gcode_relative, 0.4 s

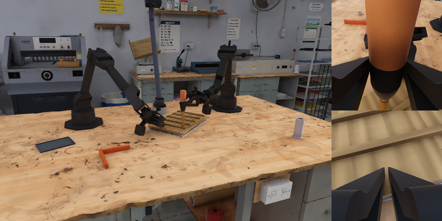R 321 -91 796, -32 67 -67, 90 43 0, 4. L 362 4 913, 7 -94 -32, -100 -7 0, 30. Camera 1417 -471 1230, -90 33 -29, 34 94 1

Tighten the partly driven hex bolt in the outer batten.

T2 G91 G1 X0.5 Y-1.2 Z-3.1 A0.2 B-0.2 C-0.6 S19.6
